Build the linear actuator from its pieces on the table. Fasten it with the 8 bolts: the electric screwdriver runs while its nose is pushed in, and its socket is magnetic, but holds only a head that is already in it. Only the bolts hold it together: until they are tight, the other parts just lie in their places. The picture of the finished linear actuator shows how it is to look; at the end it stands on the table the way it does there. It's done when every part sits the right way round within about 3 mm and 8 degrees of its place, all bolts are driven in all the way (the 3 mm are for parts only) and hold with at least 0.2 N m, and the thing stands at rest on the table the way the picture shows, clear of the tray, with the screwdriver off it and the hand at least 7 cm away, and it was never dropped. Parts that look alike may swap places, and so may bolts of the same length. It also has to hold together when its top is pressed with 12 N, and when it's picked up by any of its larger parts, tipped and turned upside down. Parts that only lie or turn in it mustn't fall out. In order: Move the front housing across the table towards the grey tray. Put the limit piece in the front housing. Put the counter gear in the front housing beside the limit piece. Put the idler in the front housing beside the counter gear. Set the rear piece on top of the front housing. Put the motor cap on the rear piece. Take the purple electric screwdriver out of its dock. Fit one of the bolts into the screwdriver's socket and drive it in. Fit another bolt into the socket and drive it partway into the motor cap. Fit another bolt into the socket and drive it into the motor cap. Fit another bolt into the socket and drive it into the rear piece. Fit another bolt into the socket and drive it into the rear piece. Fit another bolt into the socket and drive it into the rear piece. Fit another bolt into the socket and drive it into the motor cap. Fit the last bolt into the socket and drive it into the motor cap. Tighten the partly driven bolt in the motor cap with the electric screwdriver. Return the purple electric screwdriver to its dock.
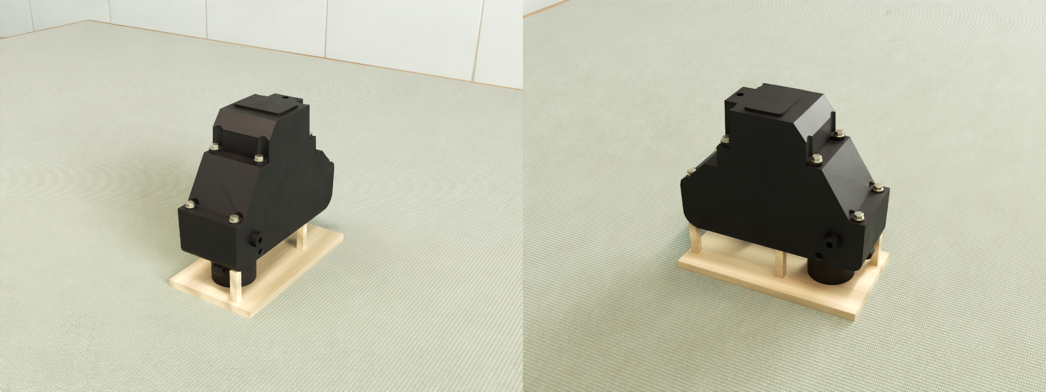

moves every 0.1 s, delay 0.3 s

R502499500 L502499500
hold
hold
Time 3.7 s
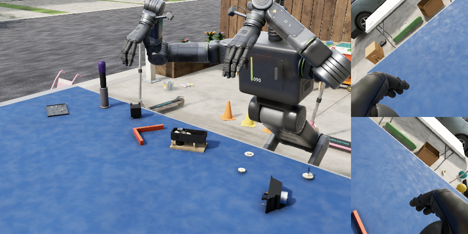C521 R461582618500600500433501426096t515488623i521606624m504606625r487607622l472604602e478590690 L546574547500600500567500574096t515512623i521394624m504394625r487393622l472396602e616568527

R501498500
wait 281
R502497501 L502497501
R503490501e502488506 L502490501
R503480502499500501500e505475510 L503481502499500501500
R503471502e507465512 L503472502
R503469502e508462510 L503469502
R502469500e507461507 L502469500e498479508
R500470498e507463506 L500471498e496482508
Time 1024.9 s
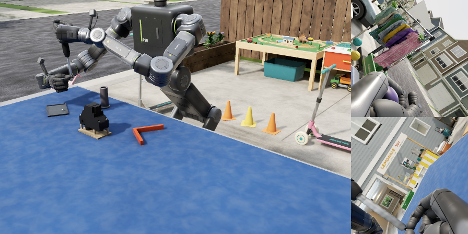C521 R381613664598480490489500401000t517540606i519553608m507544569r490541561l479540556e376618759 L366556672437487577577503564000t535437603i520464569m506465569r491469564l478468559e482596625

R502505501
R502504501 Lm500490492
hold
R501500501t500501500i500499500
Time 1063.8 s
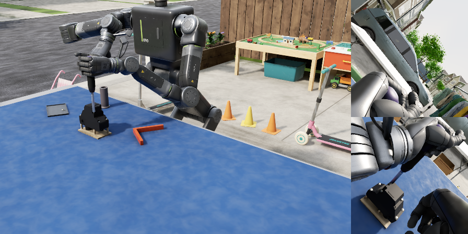C521 R419604647500600500455500411000t517537606i519557608m506543575r490541566l478539560e369572718 L398579609401490511509514599000t535437603i520464569m506465569r491469565l478467558e508633650

hold
hold
Ll500491490
Lm499491491
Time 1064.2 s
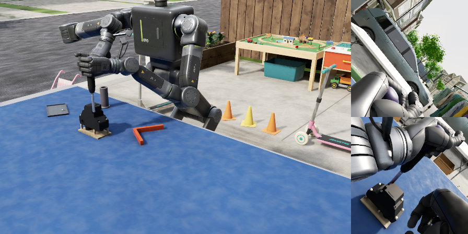C521 R419604647500600500455500411000t517537606i519557608m506543575r490541566l478539560e369572718 L398580609401490511509514599000t535437603i520464569m506465569r491469565l478467558e508633650

Le488510523
L500506500
L500507500
Ll501491490
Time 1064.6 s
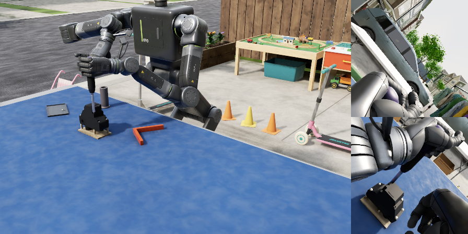C521 R419604647500600500455500411000t517537606i519557608m506543575r490541566l478539560e369572718 L398580609401490511509514599000t535437603i520464569m505465569r491469565l478467559e508633650

Lr500490490l500491490
L501507499
Ll500493490
L500508499r499490490
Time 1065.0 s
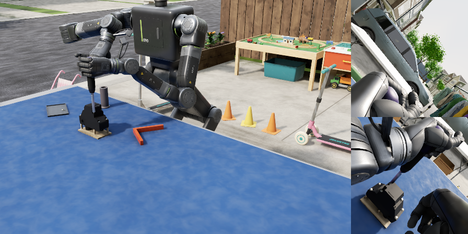C521 R419604647500600500455500411000t517537606i519557608m506543575r490541566l478539560e369572718 L398580609401490511509514599000t535437603i520464569m505465569r491469565l478467559e505635655

hold
Lm500490492
hold
hold
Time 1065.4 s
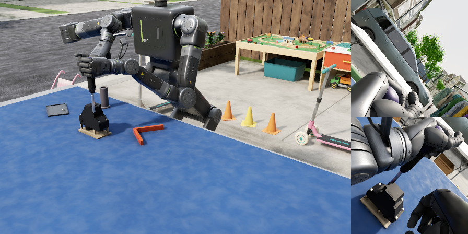C521 R419604647500600500455500411000t517537606i519557608m506543575r490541566l478539560e369572718 L398580609401490511509514599000t535437603i520464569m505465569r491469565l478467559e505635655

hold
hold
hold
hold
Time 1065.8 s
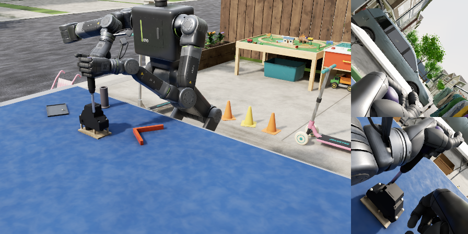C521 R419604647500600500455500411000t517537606i519557608m506543575r490541566l478539560e369572718 L398580609401490511509514599000t535437603i520464569m506465569r491469565l478467559e505635655

hold
L500508499
Li501491486r498490490
hold
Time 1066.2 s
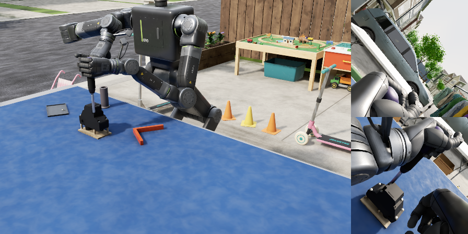C521 R419604647500600500455500411000t517537606i519557608m506543575r490541566l478539560e369572718 L398581609401490511509514599000t535437603i520464569m506465569r491469565l478467559e505635655

hold
Lm500491491
Lr499490490
hold
